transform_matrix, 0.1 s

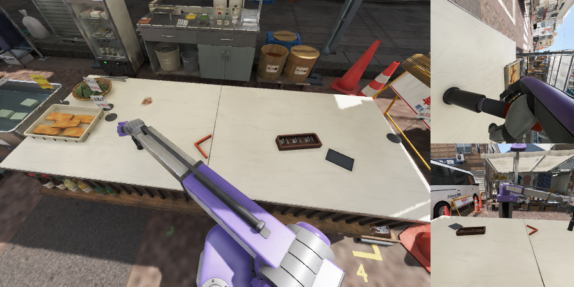R 583 750 908, 67 15 -72, -29 96 -6, 56, tips 15 12 122, 21 83 123, 4 83 123, -12 84 120, -28 85 106. Base. Head 8 54. Camera 28 184 1653, 58 8 -81, 14 -99 0
matrix: -0.681 -0.286 0.674 0.583 -0.250 0.956 0.153 0.750 -0.688 -0.065 -0.722 0.908; gripper: 0.056; thumb: 0.015 0.012 0.122; index: 0.021 0.083 0.123; middle: 0.004 0.083 0.123; ring: -0.012 0.084 0.120; little: -0.028 0.085 0.106
base: 0.000 0.000 0.000
head: 0.136 0.942

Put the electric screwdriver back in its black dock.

matrix: -0.681 -0.286 0.674 0.554 -0.251 0.956 0.151 0.743 -0.688 -0.067 -0.723 0.913; thumb: 0.015 0.013 0.122; ring: -0.012 0.083 0.120; little: -0.028 0.084 0.105
